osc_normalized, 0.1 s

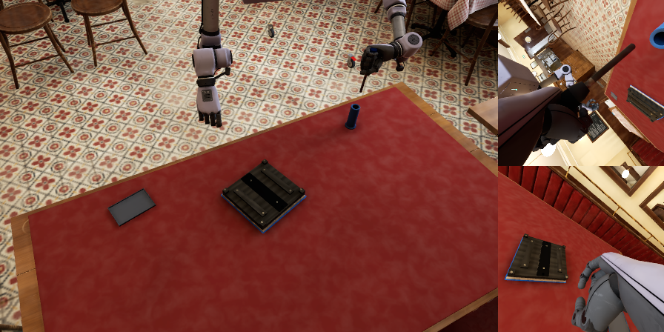R 438 -288 231, 0 -1 -100, 100 0 0, 5, tips 15 32 108, 22 61 109, 5 44 74, -11 40 66, -27 38 59. L 359 290 317, 76 -64 -4, 64 76 12, 0, tips 35 -64 103, 21 -39 66, 5 -38 66, -11 -33 62, -26 -31 59. Base. Camera 1448 -358 1205, -63 12 -77, 19 98 0

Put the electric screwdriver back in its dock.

[0.000, 0.000, 0.000, 0.000, 0.000, 0.000, 0.89, 0.000, 0.000, 0.000, 0.000, 0.000, 0.000, 0.000, 0.000, 0.000, 0.000, 0.000, 0.000, 0.000, 0.000, 0.000, 0.000, 0.000, 0.000, 0.000, 0.000, 0.000, 1.00, 0.000, 0.000, 0.000, 0.000, 0.000, 0.000, 0.000, 0.000, 0.000, 0.000, 0.000, 0.000, 0.000, 0.000, 0.000, 0.007, -0.002, -0.002]
